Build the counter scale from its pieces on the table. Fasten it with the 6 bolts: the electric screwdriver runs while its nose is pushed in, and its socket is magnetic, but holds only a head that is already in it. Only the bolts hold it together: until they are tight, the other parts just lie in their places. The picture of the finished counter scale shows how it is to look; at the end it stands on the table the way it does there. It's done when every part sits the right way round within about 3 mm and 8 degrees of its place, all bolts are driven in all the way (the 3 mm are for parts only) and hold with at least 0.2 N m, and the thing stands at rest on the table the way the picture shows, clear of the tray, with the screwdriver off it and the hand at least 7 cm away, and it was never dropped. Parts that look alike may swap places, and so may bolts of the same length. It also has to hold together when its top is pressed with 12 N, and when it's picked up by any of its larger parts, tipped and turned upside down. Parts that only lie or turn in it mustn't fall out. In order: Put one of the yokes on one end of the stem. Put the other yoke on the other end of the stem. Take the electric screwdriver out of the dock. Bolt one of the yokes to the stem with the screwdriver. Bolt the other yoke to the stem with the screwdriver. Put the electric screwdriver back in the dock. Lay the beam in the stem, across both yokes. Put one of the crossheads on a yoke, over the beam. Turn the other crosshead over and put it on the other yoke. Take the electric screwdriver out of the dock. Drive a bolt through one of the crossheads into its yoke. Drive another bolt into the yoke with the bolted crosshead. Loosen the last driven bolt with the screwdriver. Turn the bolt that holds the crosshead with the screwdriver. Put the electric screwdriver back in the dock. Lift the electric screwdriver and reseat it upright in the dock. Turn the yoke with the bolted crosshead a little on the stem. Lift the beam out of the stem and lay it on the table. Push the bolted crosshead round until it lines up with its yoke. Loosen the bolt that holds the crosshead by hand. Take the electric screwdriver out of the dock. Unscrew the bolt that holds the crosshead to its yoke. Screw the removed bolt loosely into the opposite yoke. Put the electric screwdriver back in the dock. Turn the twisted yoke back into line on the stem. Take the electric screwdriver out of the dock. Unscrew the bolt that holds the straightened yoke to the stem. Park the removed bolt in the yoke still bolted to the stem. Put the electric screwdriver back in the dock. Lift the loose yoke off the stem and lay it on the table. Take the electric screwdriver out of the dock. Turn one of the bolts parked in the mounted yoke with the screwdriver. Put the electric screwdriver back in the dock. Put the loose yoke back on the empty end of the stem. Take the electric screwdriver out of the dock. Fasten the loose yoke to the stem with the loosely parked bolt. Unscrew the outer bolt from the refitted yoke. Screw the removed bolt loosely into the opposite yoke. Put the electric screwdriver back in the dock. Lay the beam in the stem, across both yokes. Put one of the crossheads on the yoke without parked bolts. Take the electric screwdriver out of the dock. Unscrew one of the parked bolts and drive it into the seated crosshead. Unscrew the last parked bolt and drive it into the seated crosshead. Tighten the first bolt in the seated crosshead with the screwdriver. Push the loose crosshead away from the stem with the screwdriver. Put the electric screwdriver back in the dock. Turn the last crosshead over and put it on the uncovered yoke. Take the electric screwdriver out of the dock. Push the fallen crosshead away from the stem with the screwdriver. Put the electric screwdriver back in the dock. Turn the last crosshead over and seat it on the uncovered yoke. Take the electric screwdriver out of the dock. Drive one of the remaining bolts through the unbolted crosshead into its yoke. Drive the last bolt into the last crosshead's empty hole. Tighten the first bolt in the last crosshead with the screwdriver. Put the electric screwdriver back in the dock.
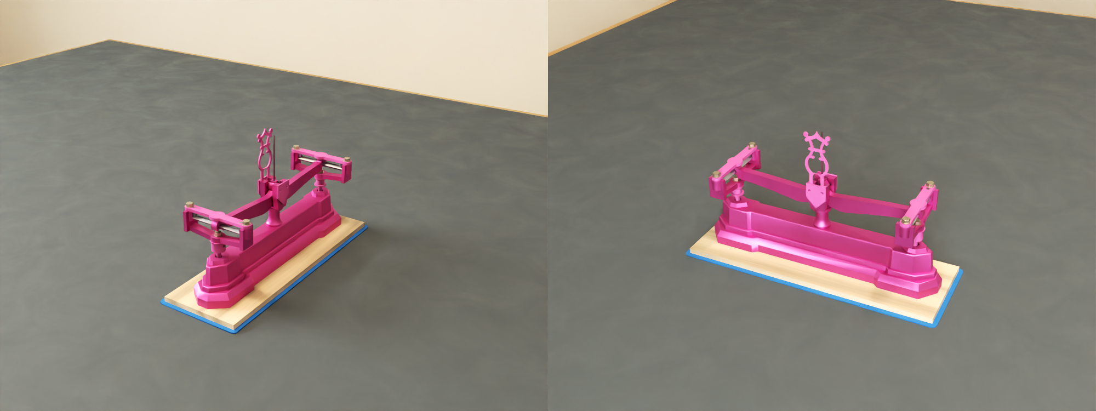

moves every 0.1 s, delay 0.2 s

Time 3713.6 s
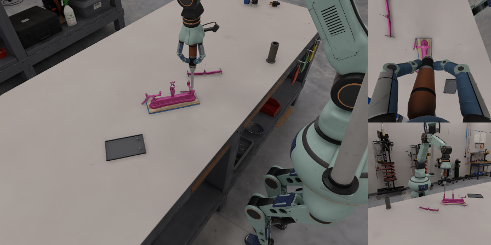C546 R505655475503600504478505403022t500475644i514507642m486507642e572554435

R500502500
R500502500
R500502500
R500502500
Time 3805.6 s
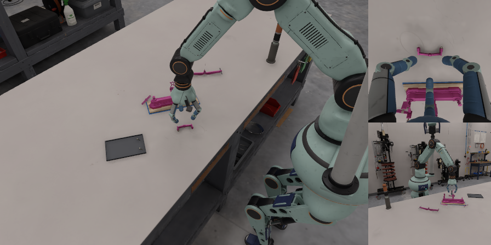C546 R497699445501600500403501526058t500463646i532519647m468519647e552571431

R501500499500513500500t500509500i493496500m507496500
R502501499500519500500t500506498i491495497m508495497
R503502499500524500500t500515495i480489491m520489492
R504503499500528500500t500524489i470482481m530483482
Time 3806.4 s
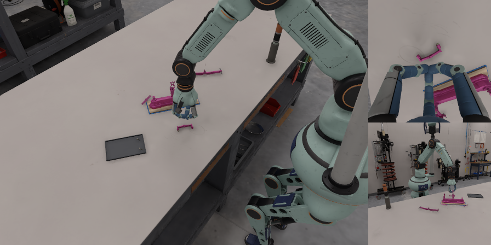C546 R499701444500600500438500579000t500491639i505501636m494501637e552570431

R503504499499527500500t500489505i513510509m488509508
R503503500500523500500
R502502500500518500500m489508506
R501501499500512500500
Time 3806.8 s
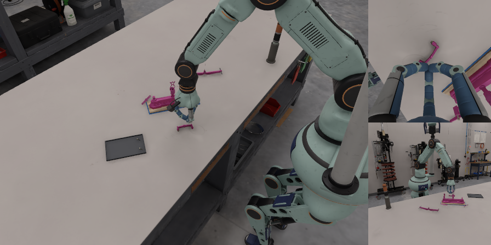C546 R501702444500600500476500597014t500483645i512507645m487507644e552570431

R501501500500506500500
Rt500499501
R500500500i501500500
hold
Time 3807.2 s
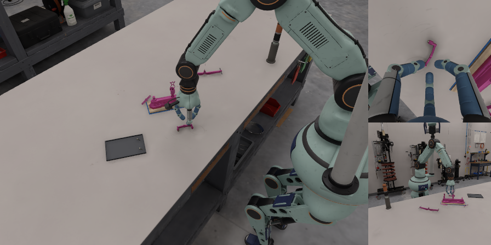C546 R501703444500600500487500599025t500480646i517510647m482510647e552570431

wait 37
R500502500
R500505500
R500509500500501500500
R500511500
R500511500
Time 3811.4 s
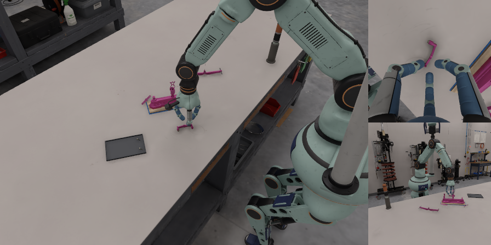C546 R501704443500600499487500599026t500479647i518510647m482510647e551572432

R500510500
R500508500
R499506500
R500504500
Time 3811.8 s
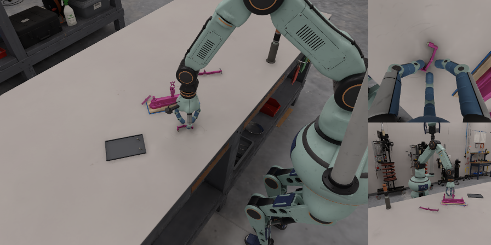C546 R501709443500600499488501599026t500479647i518510647m482510647e549575432

R500503500
hold
hold
Rm499501500
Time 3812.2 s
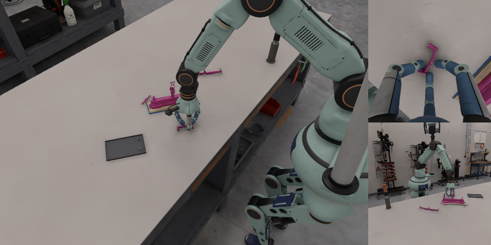C546 R501710443500600500488500599026t500479647i518510646m482510646e548575432

hold
hold
hold
hold
hold
Rm499501501
hold
Ri500501501
Rt500499500
hold
Ri501501500
hold
Rt500501500
hold
hold
hold
hold
hold
Rm499502501
Ri501500501
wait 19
Rm498502501
hold
hold
Ri502500500
hold
hold
hold
hold
Ri501501501
Rt500499500
Ri500501501
hold
hold
Rt500501500
hold
hold
Rm499502502
hold
hold
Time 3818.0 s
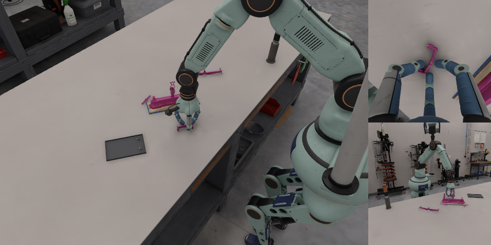C546 R501710443500600500488500599026t500479647i519511647m482510647e549575432

Rm498502501
hold
Ri500501500
hold
Ri500501500
hold
hold
hold
Ri499500500
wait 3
Rm498503501
hold
Rm497503500
hold
Rm499501500
R501502500t500504498i495497497m506496498
Rt500510496i487492494m514491494
Rt500515493i482489489m519488489
Rt500511495i486492492m515491492
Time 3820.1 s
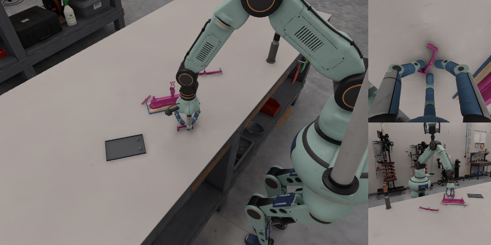C546 R501710443500600500488500599024t500480646i517510646m482511646e548575432

Rt500508496i493495496m507495496
Rt500510495i489493494m510494494
Rt500517491i482489487m517490487
Rt500518489i481488484m519489485
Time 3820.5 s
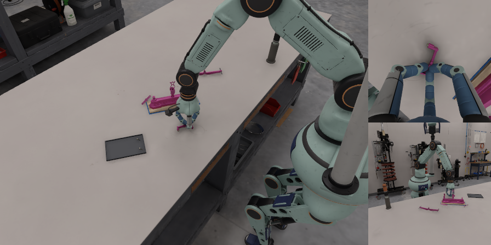C546 R501711443500600500488500599001t500488643i506504641m494504641e548576433

R500501500t500520486i478486480m522487481
Rt500521486i477486479m523486480
R500501500t500522485i476485478m524485479
Rt500522486
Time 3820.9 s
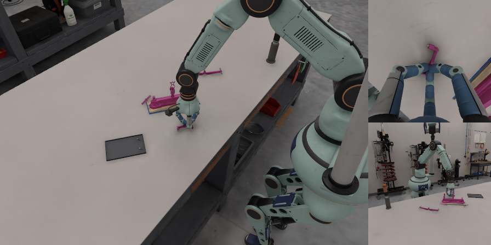C546 R501711443500600500488500599000t500490642i505504641m495504640e548576433

R500502500
hold
hold
hold
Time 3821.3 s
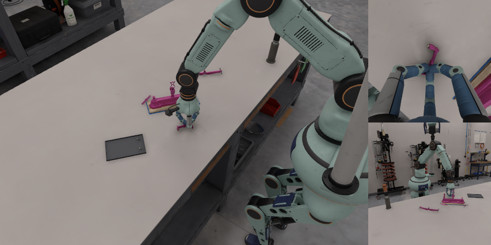C546 R501711443500600500488500599000t500490643i505504641m495504641e548576433

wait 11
R500501500
R500499500
R500497500
R500495499i475485478m524485479
R500492499t500518488i476485478
R500489500t500519487i475485477
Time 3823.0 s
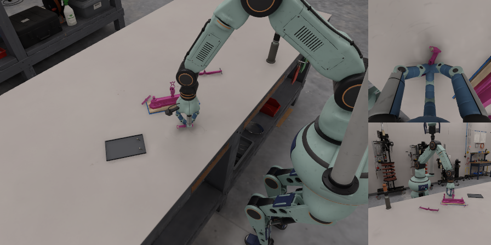C546 R501710444500600500488500599000t500493641i505504641m495504641e549575432

R499486500
R500484500
R500485500
R501489500
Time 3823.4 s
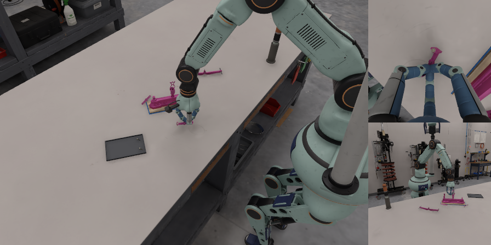C546 R501705443500600500488500599000t500494641i505503642m495503641e551572432

R501494500m524486478
R500498501
hold
hold
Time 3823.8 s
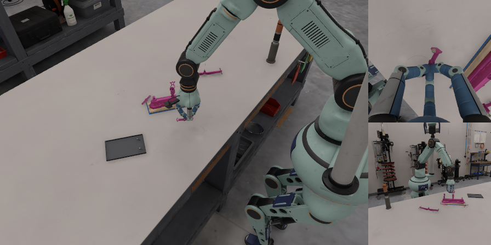C546 R501700443500600500488500599000t500494641i505503641m495503641e553569431

hold
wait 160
R500500500501500500500
R499502499503500500500
R499504499505500500500
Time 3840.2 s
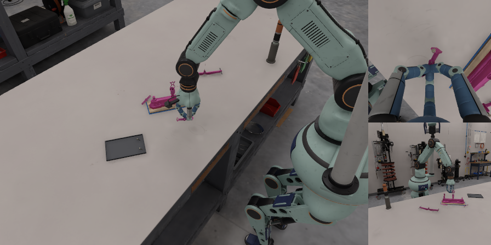C546 R501701444500600500488500599000t500494641i505503641m495503641e553569431

R500506498509500499500
R501507498513500500500
R500509497516499500500
R500511497517499500500
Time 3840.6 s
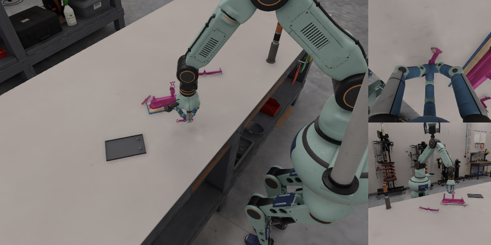C546 R501703443500599513488487598000t500494641i505503641m495503641e551570427

R500511498516499500500
R500508499514500500500
R500506499510500500500
R499503499506500501500
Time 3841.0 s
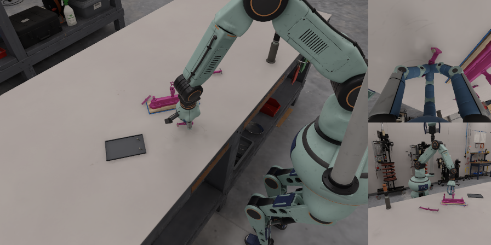C546 R501707443500594533486467593000t500494641i505503641m495503641e547573422

hold
R500500500501500500500
hold
hold
